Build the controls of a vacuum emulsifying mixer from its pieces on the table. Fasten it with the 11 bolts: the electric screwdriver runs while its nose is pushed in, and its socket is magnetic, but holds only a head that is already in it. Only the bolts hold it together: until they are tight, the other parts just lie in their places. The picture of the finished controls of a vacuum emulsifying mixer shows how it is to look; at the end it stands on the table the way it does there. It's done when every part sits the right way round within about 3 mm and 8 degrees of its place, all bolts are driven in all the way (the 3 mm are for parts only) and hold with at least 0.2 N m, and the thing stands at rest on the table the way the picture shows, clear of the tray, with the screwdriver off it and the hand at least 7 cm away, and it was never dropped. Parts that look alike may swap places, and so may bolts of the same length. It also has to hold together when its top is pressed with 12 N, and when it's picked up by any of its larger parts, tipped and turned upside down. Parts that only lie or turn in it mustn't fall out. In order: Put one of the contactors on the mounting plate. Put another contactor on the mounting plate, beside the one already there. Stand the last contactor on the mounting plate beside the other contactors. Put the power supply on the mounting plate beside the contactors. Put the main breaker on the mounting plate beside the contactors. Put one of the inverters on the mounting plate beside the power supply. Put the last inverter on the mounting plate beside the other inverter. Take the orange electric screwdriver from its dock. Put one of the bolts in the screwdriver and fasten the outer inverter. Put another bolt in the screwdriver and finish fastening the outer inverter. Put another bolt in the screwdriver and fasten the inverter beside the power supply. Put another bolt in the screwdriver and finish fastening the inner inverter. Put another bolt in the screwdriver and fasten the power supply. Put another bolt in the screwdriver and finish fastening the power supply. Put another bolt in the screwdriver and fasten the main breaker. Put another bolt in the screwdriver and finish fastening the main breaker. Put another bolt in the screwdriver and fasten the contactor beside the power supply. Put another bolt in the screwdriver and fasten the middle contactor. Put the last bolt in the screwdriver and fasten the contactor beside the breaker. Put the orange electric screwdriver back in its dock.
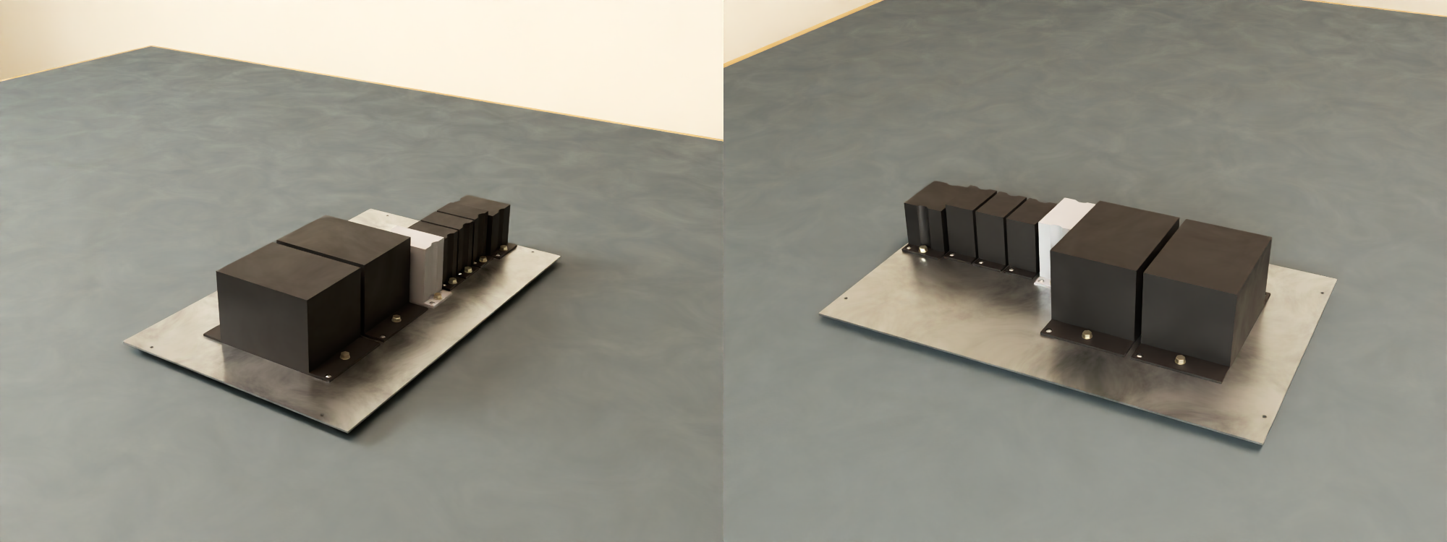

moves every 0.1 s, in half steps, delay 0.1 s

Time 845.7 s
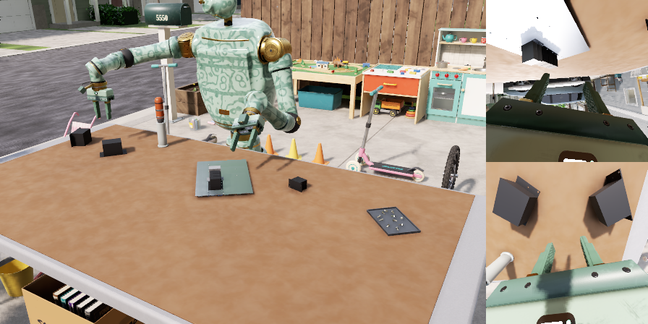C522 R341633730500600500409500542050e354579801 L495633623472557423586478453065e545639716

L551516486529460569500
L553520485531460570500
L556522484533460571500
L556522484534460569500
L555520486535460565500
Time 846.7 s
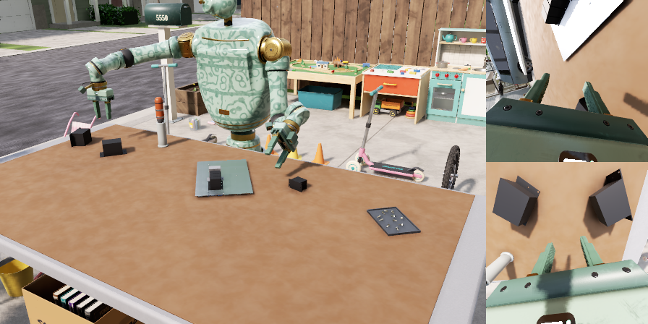C522 R341633730500600500409500542050e354579801 L523643615453556431542582539065e535641719

L553518487545462563500
L553516487546462562500e509486467
L553516487546462562500
L552520489549462561500
L554520488551462560500
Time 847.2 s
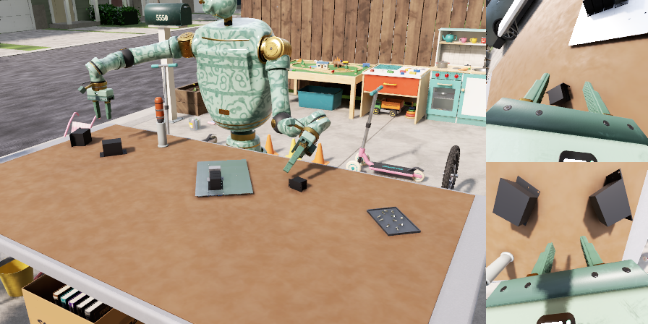C522 R341633730500600500409500542050e354578801 L536648612444553436476563574065e537638712

L555516486551464560500e528480465
L550514488546468553500
L543514489540472546500
L532510493531478532500
L521504497521486521500
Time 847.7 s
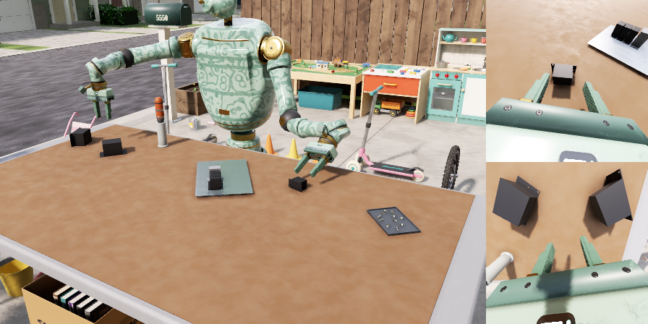C522 R341633730500600500409500542050e354579801 L549653609437550441436509576065e545633704

L510500498509494509500
hold
hold
hold
L501500503500500500500
hold
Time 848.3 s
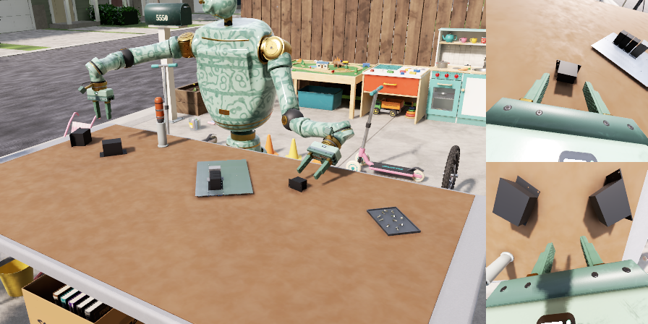C522 R341633730500600500409500542050e354579801 L550653609436550441432500574065e547631702

hold
L500498500
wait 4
L500500500
L495502496
L489506490
L482514482500502500500
L475518477
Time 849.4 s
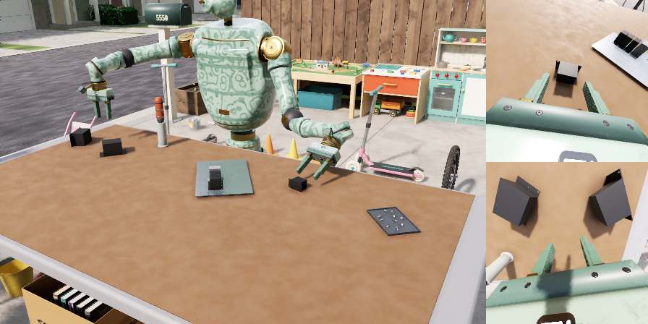C522 R341633730500600500409500542050e354579801 L549654608436550441432500574065e547631702

L474520475
L475518477498502499500
L482514482
L486508487
L494504495
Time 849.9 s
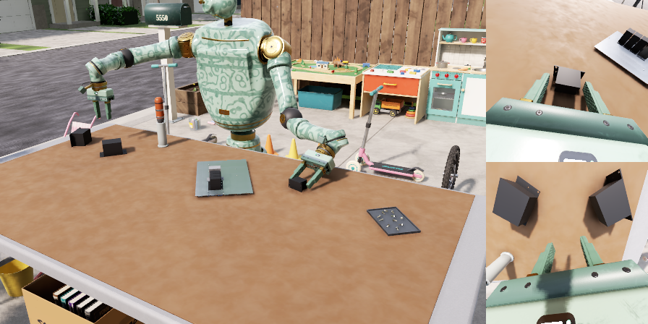C522 R341633730500600500409500542050e354579801 L543659602435549442434500575065e545629697

hold
hold
L500500500500498500460
L500500500500500500460
L500500500500500500460
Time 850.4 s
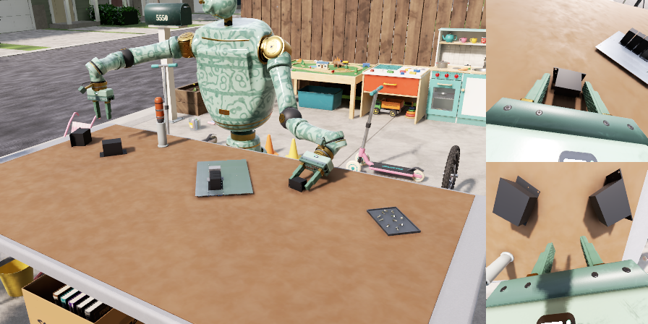C522 R341633730500600500409500542050e354579801 L542660601435550442433501575048e544629697

L502498501500500500460
hold
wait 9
L500490500e493498497
L500478500
L497460501
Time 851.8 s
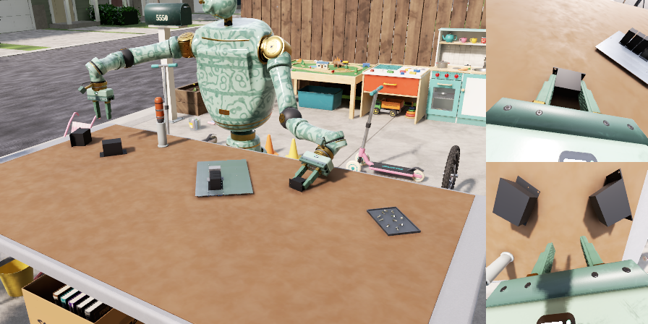C522 R341633730500600500409500542050e354579801 L542659601435550442433501575041e544628697

L493446501497502496500
L483448499492508485500
L469460496484514473500
L448474493478522458500
L431484492470528446500
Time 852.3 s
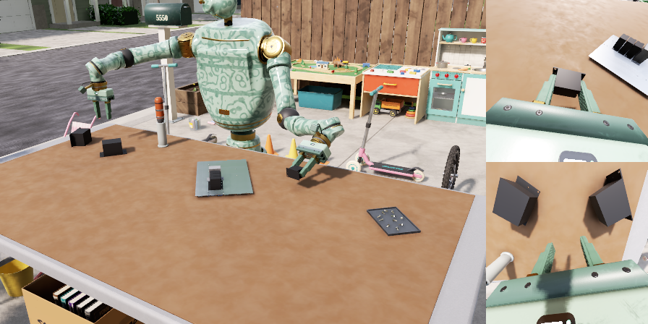C522 R341633730500600500409500542050e354579801 L539648600438553442438512577041e542629697

L421486489466536437500
L417486489467540434500e468500498
L417484489471544431500
L418484492472546429500
L418486490475548431500
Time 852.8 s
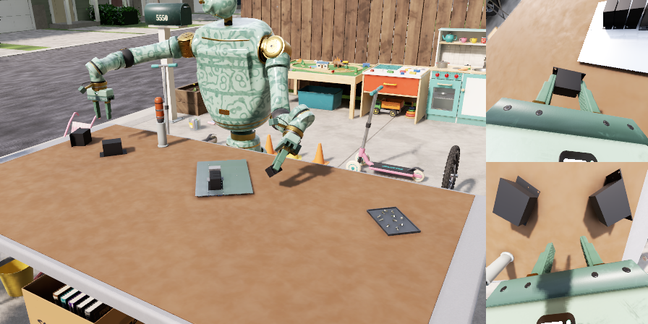C522 R341633730500600500409500542050e354578801 L519644597454568443485557581041e534629697

L418488490479550432500
L419488488482552432500
L417486487485552433500
L418484486489554435500
L420484486491556434500
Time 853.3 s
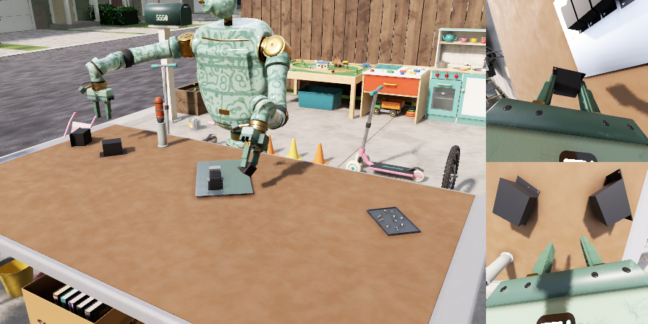C522 R341633730500600500409500542050e354579801 L497641594476580446557557559041e529623689

L423484490495556436500
L426484494499552437500
L436490496501546447500
L446500497502536459500
L468522498502522477500
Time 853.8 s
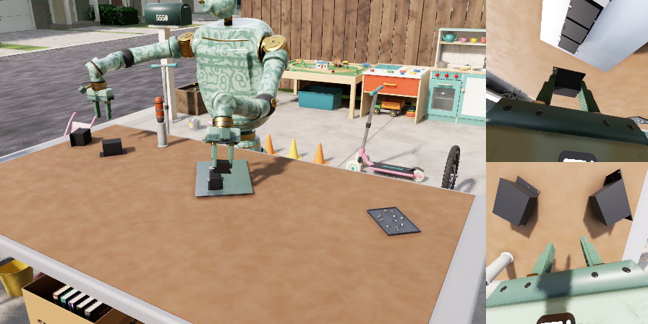C522 R341633730500600500409500542050e354578801 L477638591499586449597512519041e515608679

L484542501501512489500
L496558503
L499564502
L499554502500500500500
L499536502
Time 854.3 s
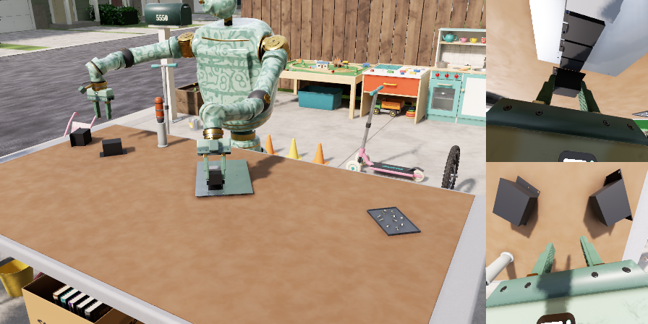C522 R341633730500600500409500542050e354579801 L473650591504586450600500508041e511605679

L501516503
hold
hold
L500498500
hold
hold
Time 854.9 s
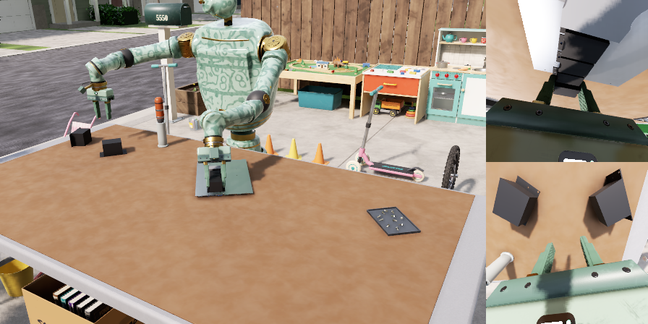C522 R341633730500600500409500542050e354579801 L473655591504586450600500508041e511606679

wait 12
L499500502
L500504504502500501500
L499508506
L500512504
L499512502
L500508500
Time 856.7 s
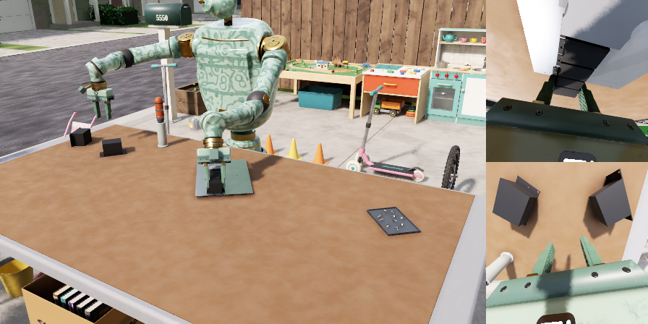C522 R341633730500600500409500542050e354579801 L472657592504587450600500508041e510606680

L502506501
L502508501
L502506501
hold
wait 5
Le488504507
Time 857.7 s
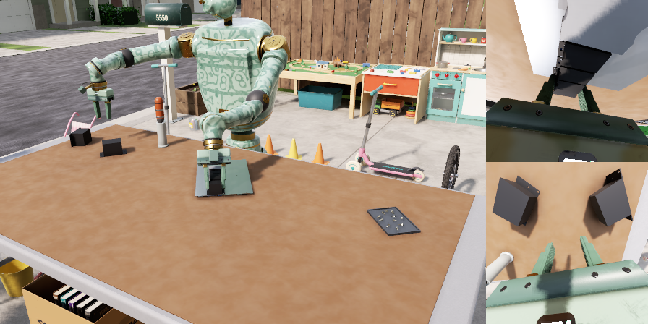C522 R341633730500600500409500542050e354579801 L472657592504587450600500508041e510606680

hold
hold
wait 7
L502504501
L502502501502500501515
hold
